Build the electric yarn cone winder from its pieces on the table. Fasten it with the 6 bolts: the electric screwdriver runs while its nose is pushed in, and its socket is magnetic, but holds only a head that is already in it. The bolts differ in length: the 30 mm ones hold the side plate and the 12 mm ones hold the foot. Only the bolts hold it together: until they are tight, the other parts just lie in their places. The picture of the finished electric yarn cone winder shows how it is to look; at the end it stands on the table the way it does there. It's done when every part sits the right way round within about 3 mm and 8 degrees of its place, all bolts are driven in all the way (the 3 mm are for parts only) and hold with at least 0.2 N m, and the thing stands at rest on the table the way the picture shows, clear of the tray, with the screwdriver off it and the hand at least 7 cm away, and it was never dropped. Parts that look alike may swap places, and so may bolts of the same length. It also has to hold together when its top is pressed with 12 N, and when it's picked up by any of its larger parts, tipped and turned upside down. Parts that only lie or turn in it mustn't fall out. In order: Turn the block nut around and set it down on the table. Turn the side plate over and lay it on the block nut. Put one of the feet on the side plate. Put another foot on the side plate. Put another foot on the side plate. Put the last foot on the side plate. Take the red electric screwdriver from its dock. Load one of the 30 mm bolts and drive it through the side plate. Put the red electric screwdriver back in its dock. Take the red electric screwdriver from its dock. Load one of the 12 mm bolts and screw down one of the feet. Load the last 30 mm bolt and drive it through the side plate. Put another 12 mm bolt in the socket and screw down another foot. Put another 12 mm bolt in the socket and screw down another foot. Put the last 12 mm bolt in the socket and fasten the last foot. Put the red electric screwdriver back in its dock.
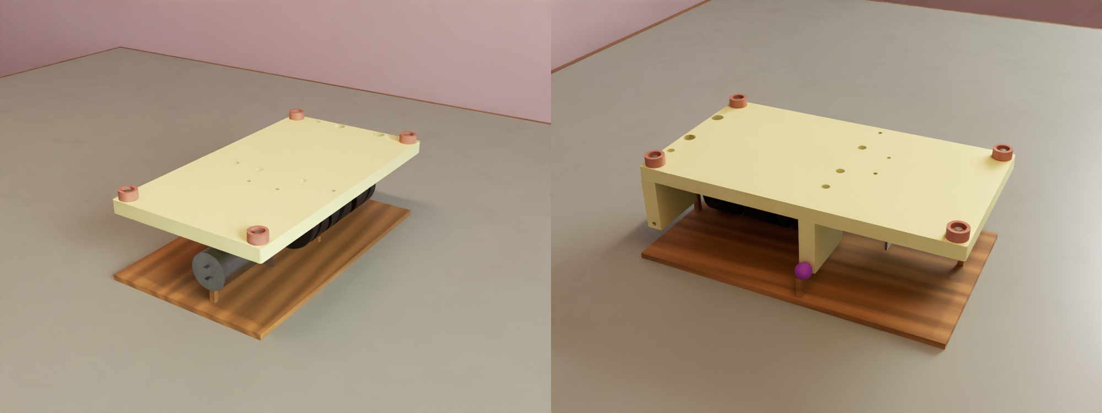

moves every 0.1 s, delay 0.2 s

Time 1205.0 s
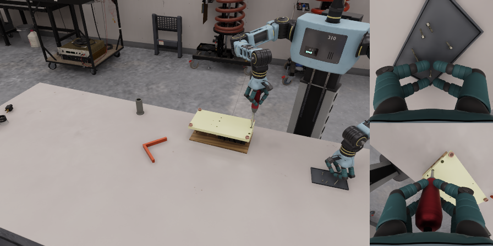C536 R582670525505600503409506458007t518488628i519511628m481511628r481488628e572628599 L668730464497600499469500595004t519510609i519490609m481490609r481510609e736646492

Ri503489495m503492496r503511495
Ri503489495m503491496r503511495
Ri503489495m503491496r503511495
Ri503489495m503492496r503511495
Ri503489495m503492496r503511495
Ri503489495m503492496r503511495
Ri503489495m503492496r503511495
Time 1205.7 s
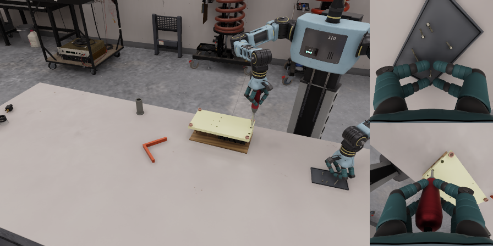C536 R582670525505600503409506458007t518487628i519511628m481511628r481488628e572628599 L668730464497600499469500595004t519510609i519490609m481490609r481510609e736646492

Ri503489495m503492497r503511495
Ri503489495m503492497r503511495
Ri503489495m503492497r503511495
Ri503489495m503491496r503511495
Ri503489495m503491496r503511495
Ri503489495m503491496r503511495
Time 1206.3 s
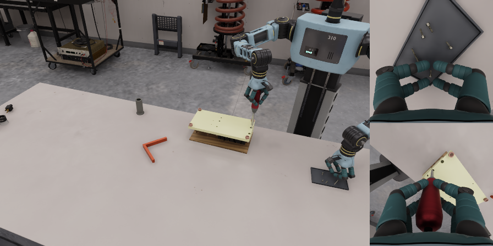C536 R582670525505600503409506458007t518488628i519511628m481511628r481488628e572628599 L668730464497600499469500595004t519510609i519490609m481490609r481510609e736646492

Ri503489495m503491496r503511495
Ri503489495m503492496r503511495
Ri503489495m503492496r503511495
Ri503489495m503492496r503511494
Ri503489495m503492497r503511495
Ri503489495m503492497r503511495
Ri503489495m503491496r503511495
Ri503489495m503491496r503511495
Ri503489495m503491496r503511495
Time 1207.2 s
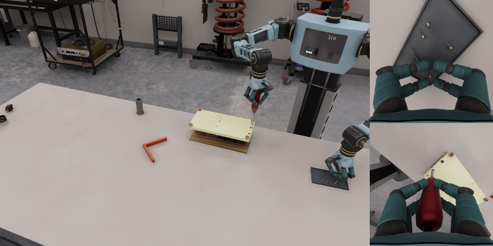C536 R582670525505600503409506458007t518488628i519511628m481511628r481489628e572628599 L668730464497600499469500595004t519510609i519490609m481490609r481510609e736646492

Ri503489495m503491496r503511495
Ri502489495m503491496r503511495
Ri502489495m503491496r503511495
Ri502489495m503491496r503511495
Ri502489495m503491496r502511495
Ri502489495m503491496r502511495
Ri502489495m503491496r502511495
Ri502489495m503491496r502511495
Ri502489495m502491496r502511495
Ri502489495m502491496r502511495
Ri502489495m502491496r502511495
Ri502489495m502491496r502511495
Ri502489495m502491496r502511495
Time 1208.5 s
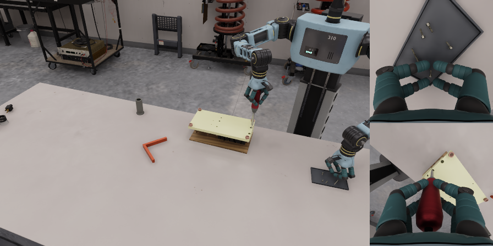C536 R582670525505600503409506458007t518488628i519511628m481511628r481489628e572628599 L668730464497600499469500595004t519510609i519490609m481490609r481510609e736646492

Ri502489495m502491496r502511495
Ri502489495m502491496r502511495
Ri502489495m502491496r502511495
Ri502489495m502491496r502511495
Ri502489495m502491496r502511495
Ri502489495m502491496r502511495
Ri502489495m502491496r502511495
Ri502489495m502491496r502511495
Ri502489495m502491496r502511495
Ri502489495m502491496r502511495
Ri502489495m502491496r502511495
Rt499504499i502489495m502491496r502511495
Ri502489495m502491496r502511495
Ri502489495m502491496r502511495
Ri502489495m502491496r502511495
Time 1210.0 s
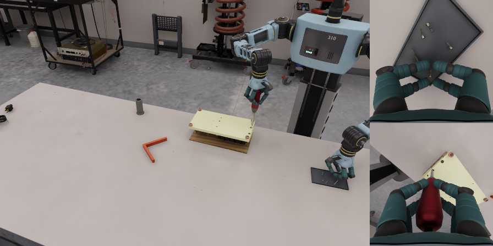C536 R582670525505600503409506458007t518487628i519511628m481511628r481489628e572628599 L668730464497600499469500595004t519510609i519490609m481490609r481510609e736646492

Ri502489495m502491496r502511495
Rt499505498i502489495m502491496r502511495
Ri502489495m502491496r502511495
Ri502489495m502491496r502511495
Ri502489495m502491496r502511495
Ri502489495m502491496r502511495
Ri502489495m502491496r502511495
Ri502489495m502491496r502511495
Ri502489495m502491496r502511495
Ri502489495m502491496r502511495
Ri502489495m502491496r502511495
Ri502489495m502491496r502511495
Ri502489495m502491496r502511495
Ri502489495m502491496r502511495
Ri502489495m502491496r502511495
Ri502489495m502491496r502511495
Ri502489495m502491496r502510495
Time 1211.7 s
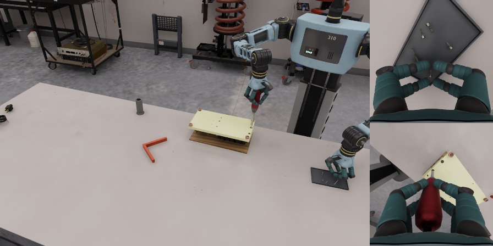C536 R582670525505600503409506458007t518487628i519511628m481511628r481489628e572628599 L668730464497600499469500595004t519510609i519490609m481490609r481510609e736646492

Ri502489495m502491496r502510495
Ri502489495m502491496r502511495
Ri502489495m502491496r502511495
Ri502489495m502492496r502511495
Ri502489495m502492496r502511495
Ri502489495m502492496r502511495
Ri502489495m502492496r502511495
Ri502489495m502492497r502511495
Ri502489495m502492497r502511495
Ri502489495m502492497r502511495
Ri502489495m502491496r502511495
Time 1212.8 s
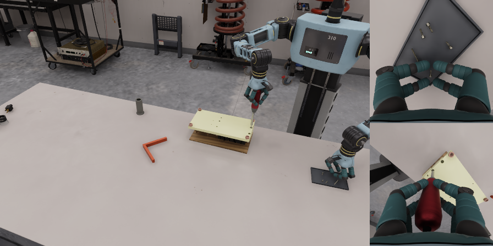C536 R582670525505600503409506458007t518487628i519511628m481511628r481488628e572628599 L668730464497600499469500595004t519510609i519490609m481490609r481510609e736646492

Rt500505498i502489495m502491496r502511495
Ri502489495m502492496r502511495
Ri502489495m502492496r502511495
Ri502489495m502492497r502511495
Ri502489495m502492497r502511495
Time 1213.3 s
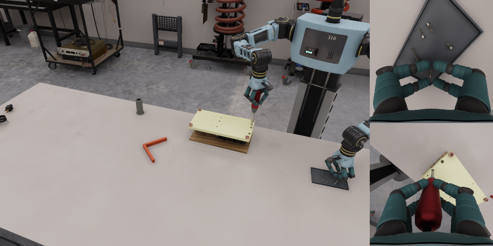C536 R582670525505600503409506458007t519487628i519511628m481511628r481488628e572628599 L668730464497600499469500595004t519510609i519490609m481490609r481510609e736646492

Ri502489495m502492497r502511495
Ri502489495m502492496r502511495
Ri502489495m502492496r502511495
Ri502489495m502492496r502511495
Ri502489495m502492497r502511495
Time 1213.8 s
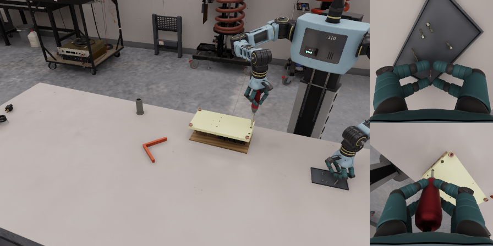C536 R582670525505600503409506458007t519487628i519511628m481511628r481488628e572628599 L668730464497600499469500595004t519510609i519490609m481490609r481510609e736646492

Ri502489495m502492497r502511495
Ri502489495m502492497r502511495
Ri502489495m502492496r502511495
Ri502489495m502492496r502511495
Ri502489495m502492496r502511495
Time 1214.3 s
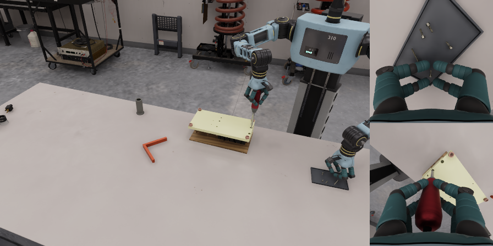C536 R582670525505600503409506458007t519487628i519511628m481511628r481488628e572628599 L668730464497600499469500595004t519510609i519490609m481490609r481510609e736646492

Ri502489495m502492497r502511495
Ri502489495m502492497r502511495
Ri502489495m502492497r502511495
Ri502489495m502492496r502511495
Ri502489495m502492496r502511495
Ri502489495m502492496r502511495
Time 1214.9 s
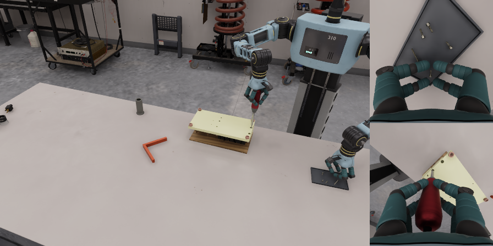C536 R582670525505600503409506458007t519487628i519511628m481511628r481488628e572628599 L668730464497600499469500595004t519510609i519490609m481490609r481510609e736646492

Ri502489495m502492497r502511495
Ri502489495m502492497r502511495
Ri502489495m502492497r502511495
Ri502489495m502492496r502511495
Ri502489495m502492496r502511495
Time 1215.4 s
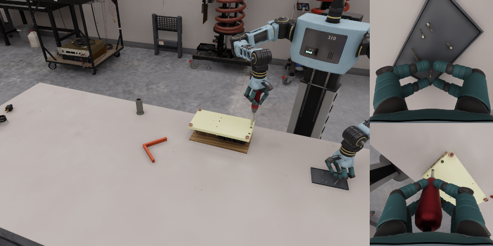C536 R582670525505600503409506458007t519487628i519511628m481511628r481488628e572628599 L668730464497600499469500595004t519510609i519490609m481490609r481510609e736646492

Ri502489495m502492496r502511495
Ri502489495m502492497r502511495
Ri502489495m502492497r502511495
Ri502489495m502492497r502511495
Ri502489495m502492496r502511495
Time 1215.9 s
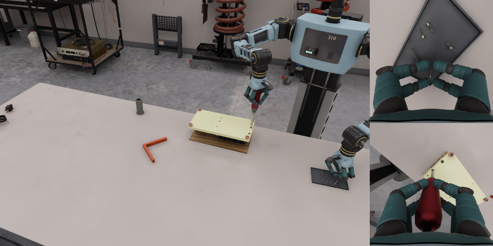C536 R582670525505600503409506458007t519487628i519511628m481511628r481488628e572628599 L668730464497600499469500595004t519510609i519490609m481490609r481510609e736646492

Ri502489495m502492496r502511495
Ri502489495m502492496r502511495
Ri502489495m502492497r502511495
Ri502489495m502492497r502511495
Ri502489495m502492497r502511495
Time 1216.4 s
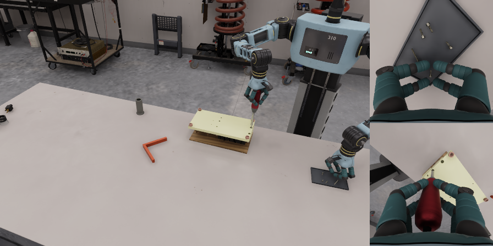C536 R582670525505600503409506458007t519487628i519511628m481511628r481488628e572628599 L668730464497600499469500595004t519510609i519490609m481490609r481510609e736646492

Ri502489494m502492496r502511495
Ri502489495m502492496r502511495
Ri502489495m502492496r502511495
Ri502489495m502492497r502511495
Ri502489495m502492497r502511495
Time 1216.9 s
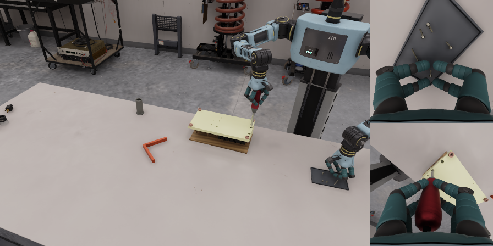C536 R582670525505600503409506458007t519487628i519511628m481511628r481488628e572628599 L668730464497600499469500595004t519510609i519490609m481490609r481510609e736646492

Ri502489495m502492497r502511495
Ri502489495m502492496r502511495
Ri502489495m502492496r502511495
Ri502489495m502492496r502511495
Ri502489495m502492497r502511495
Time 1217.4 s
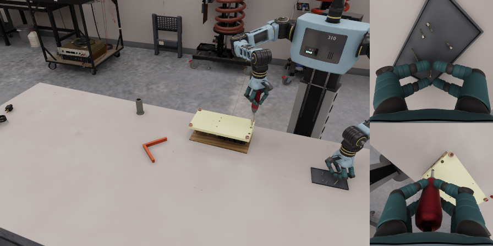C536 R582670525505600503409506458007t519487628i519511628m481511628r481488628e572628599 L668730464497600499469500595004t519510609i519490609m481490609r481510609e736646492

Ri502489495m502492497r502511495
Ri502489495m502492497r502511495
Ri502489494m502492496r502511495
Ri502489494m502492496r502511495
Rt499505498i502489495m502492496r502511495
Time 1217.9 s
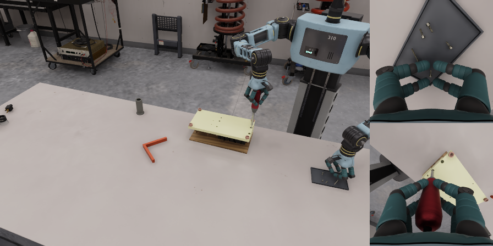C536 R582670525505600503409506458007t519487628i519511628m481511628r481488628e572628599 L668730464497600499469500595004t519510609i519490609m481490609r481510609e736646492

Ri502489495m502492497r502511495
Ri502489495m502492497r502511495
Ri502489495m502492497r502511495
Ri502489495m502492496r502511495
Ri502489495m502492496r502511495
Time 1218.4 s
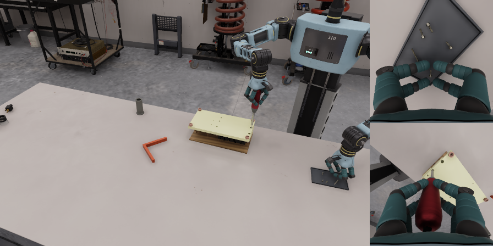C536 R582670525505600503409506458007t519487628i519511628m481511628r481488628e572628599 L668730464497600499469500595004t519510609i519490609m481490609r481510609e736646492

Ri502489495m502492496r502511495
Ri502489495m502492497r502511495
Ri502489495m502492497r502511495
Ri502489495m502492497r502511495
Ri502489495m502492496r502511495
Ri502489495m502492496r502511495
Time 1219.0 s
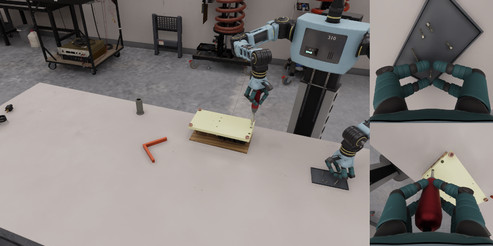C536 R582670525505600503409506458007t519487628i519511628m481511628r481488628e572628599 L668730464497600499469500595004t519510609i519490609m481490609r481510609e736646492

Ri502489495m502492496r502511495
Ri502489495m502492497r502511495
Ri502489495m502492497r502511495
Ri502489495m502492497r502511495
Ri502489495m502492496r502511495
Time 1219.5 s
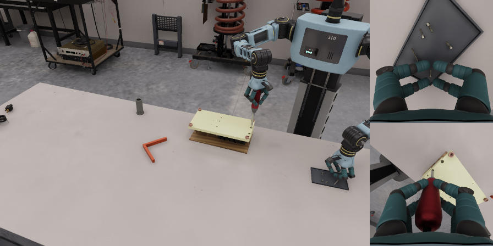C536 R582670525505600503409506458007t519487628i519511628m481511628r481488628e572628599 L668730464497600499469500595004t519510609i519490609m481490609r481510609e736646492

Ri502489495m502492496r502511495
Ri502489495m502492496r502511495
Ri502489495m502492497r502511495
Ri502489495m502492497r502511495
Ri502489495m502492497r502511495
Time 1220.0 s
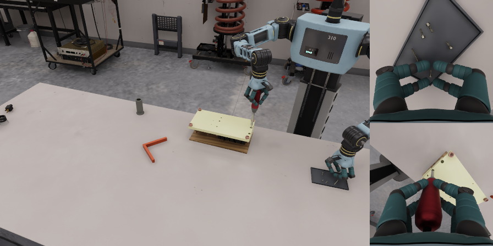C536 R582670525505600503409506458007t519487628i519511628m481511628r481488628e572628599 L668730464497600499469500595004t519510609i519490609m481490609r481510609e736646492

Ri502489495m502492496r502511495
Ri502489495m502492496r502511495
Ri502489495m502492496r502511495
Ri502489495m502492497r502511495
Ri502489495m502492497r502511495
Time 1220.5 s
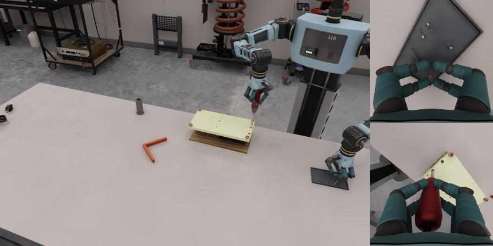C536 R582670525505600503409506458007t519487628i519511628m481511628r481488628e572628599 L668730464497600499469500595004t519510609i519490609m481490609r481510609e736646492

Ri502489495m502492497r502511495
Ri502489495m502492496r502511495
Ri502489495m502492496r502511495
Ri502489495m502492496r502511495
Ri502489495m502492496r502511495
Ri502489495m502492497r502511495
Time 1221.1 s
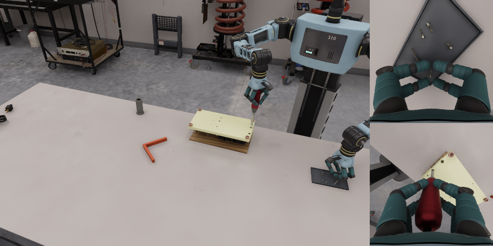C536 R582670525505600503409506458007t519487628i519511628m481511628r481488628e572628599 L668730464497600499469500595004t519510609i519490609m481490609r481510609e736646492

Ri502489495m503492497r502511495
Ri502489495m503492497r502511495
Ri502489495m503492496r502511495
Ri502489495m503492496r502511495
Ri502489495m503492496r502511495
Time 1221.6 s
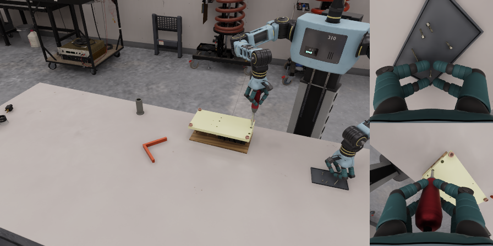C536 R582670525505600503409506458007t519487628i519511628m481511628r481488628e572628599 L668730464497600499469500595004t519510609i519490609m481490609r481510609e736646492

Ri502489495m503492496r502511495
Ri502489495m503492497r502511495
Ri502489495m503492497r502511495
Ri502489495m503492497r502511495
Ri502489495m503492496r502511495
Ri502489495m503492496r503511495
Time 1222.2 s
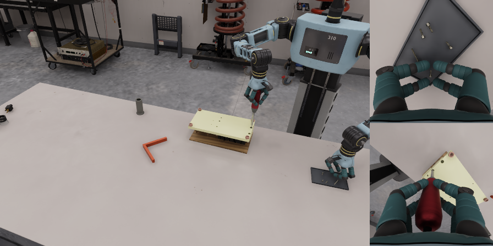C536 R582670525505600503409506458007t519487628i519511628m481511628r481488628e572628599 L668730464497600499469500595004t519510609i519490609m481490609r481510609e736646492

Ri502489495m503492496r503511495
Ri502489495m503492496r503511495
Ri502489495m503492497r503511495
Ri502489495m503492497r503511495
Ri502489495m503492497r503511495
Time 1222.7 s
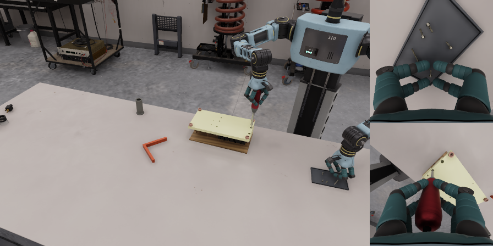C536 R582670525505600503409506458007t519487628i519511628m481511628r481488628e572628599 L668730464497600499469500595004t519510609i519490609m481490609r481510609e736646492

Ri502489495m503492496r503511495
Ri502489495m503492496r503511495
Ri502489495m503492496r503511495
Ri502489495m503492496r503511495
Ri502489495m503492497r503511495
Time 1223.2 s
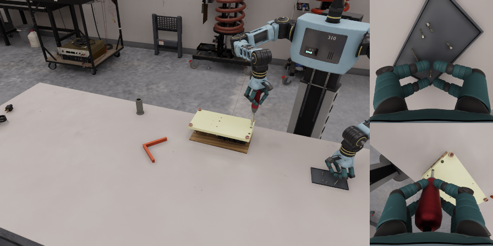C536 R582670525505600503409506458007t519487628i519511628m481511628r481488628e572628599 L668730464497600499469500595004t519510609i519490609m481490609r481510609e736646492

Ri502489495m503492497r503511495
Ri502489495m503492497r503511495
Ri502489495m503492496r503511495
Ri502489495m503492496r503511495
Ri502489495m503492496r503511495
Ri502489495m503492496r503511495
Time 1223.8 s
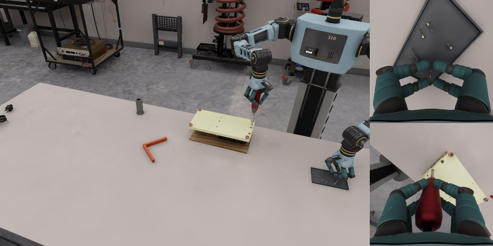C536 R582670525505600503409506458007t519487628i519511628m481511628r481488628e572628599 L668730464497600499469500595004t519510609i519490609m481490609r481510609e736646492

Ri502489495m503492497r503511495
Ri503489495m503492497r503511495
Ri503489495m503492497r503511495
Ri503489495m503492496r503511495
Ri503489495m503492496r503511495
Ri503489495m503492496r503511495
